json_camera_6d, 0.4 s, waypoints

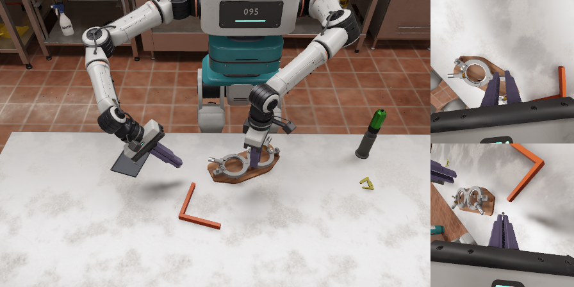R -122 61 1165, 65 49 59, -72 63 27, 2. L 125 54 1129, 0 67 75, -39 69 -61, 14. Base. Camera 984, 0 -67 -74
{"right": {"position": [-0.122, 0.061, 1.165], "rotation": [0.239, 0.600, -0.764, -0.725, 0.633, 0.271], "gripper": 0.002}, "left": {"position": [0.125, 0.054, 1.129], "rotation": [0.920, 0.295, -0.258, -0.392, 0.685, -0.614], "gripper": 0.014}, "base": [0.000, 0.000, 0.000]}

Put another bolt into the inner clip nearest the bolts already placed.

{"right": {"position": [-0.049, 0.070, 1.146], "rotation": [0.470, 0.097, -0.877, -0.402, 0.908, -0.115], "gripper": 0.000}, "left": {"position": [0.104, 0.069, 1.107], "rotation": [0.999, 0.028, -0.019, -0.034, 0.743, -0.668], "gripper": 0.014}, "base": [0.000, 0.000, 0.000]}
